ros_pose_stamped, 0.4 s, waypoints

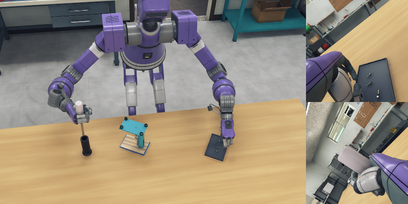R 524 -313 289, 17 98 1, 98 -17 0, 0, tips 35 62 104, 20 36 70, 6 36 69, -9 32 64. L 590 304 27, 16 -2 -99, -98 11 -16, 2, tips 18 -34 106, 19 -59 108, 7 -44 74, -10 -40 66. Base. Camera 1502 -246 1362, -68 13 -72, 17 99 3
right_pose: {position: {x: 0.5238, y: -0.3130, z: 0.2887}, orientation: {x: -0.540, y: -0.453, z: -0.543, w: 0.456}}
right_gripper: {position: 0.0000}
right_thumb: {thumb_x: 0.0349, thumb_y: 0.0624, thumb_z: 0.1036}
right_index: {index_x: 0.0196, index_y: 0.0361, index_z: 0.0697}
right_middle: {middle_x: 0.0056, middle_y: 0.0355, middle_z: 0.0691}
right_ring: {ring_x: -0.0093, ring_y: 0.0322, ring_z: 0.0639}
left_pose: {position: {x: 0.5904, y: 0.3043, z: 0.0273}, orientation: {x: -0.666, y: 0.741, z: -0.061, w: 0.055}}
left_gripper: {position: 0.0025}
left_thumb: {thumb_x: 0.0177, thumb_y: -0.0342, thumb_z: 0.1063}
left_index: {index_x: 0.0185, index_y: -0.0594, index_z: 0.1081}
left_middle: {middle_x: 0.0066, middle_y: -0.0438, middle_z: 0.0741}
left_ring: {ring_x: -0.0101, ring_y: -0.0404, ring_z: 0.0660}
base: {forward: 0.0000, left: 0.0000, turn_left: 0.000}

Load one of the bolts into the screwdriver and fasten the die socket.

right_pose: {position: {x: 0.5237, y: -0.3129, z: 0.2892}, orientation: {x: -0.542, y: -0.456, z: -0.541, w: 0.454}}
right_thumb: {thumb_x: 0.0341, thumb_y: 0.0655, thumb_z: 0.1019}
right_index: {index_x: 0.0208, index_y: 0.0470, index_z: 0.0569}
right_middle: {middle_x: 0.0063, middle_y: 0.0447, middle_z: 0.0553}
right_ring: {ring_x: -0.0094, ring_y: 0.0409, ring_z: 0.0521}
left_pose: {position: {x: 0.5905, y: 0.2993, z: 0.0232}, orientation: {x: -0.668, y: 0.740, z: -0.065, w: 0.050}}
left_gripper: {position: 0.0019}
left_thumb: {thumb_x: 0.0174, thumb_y: -0.0347, thumb_z: 0.1068}
left_index: {index_x: 0.0185, index_y: -0.0595, index_z: 0.1082}
left_middle: {middle_x: 0.0066, middle_y: -0.0438, middle_z: 0.0742}
left_ring: {ring_x: -0.0101, ring_y: -0.0404, ring_z: 0.0661}
base: {forward: 0.0000, left: 0.0002, turn_left: 0.000}
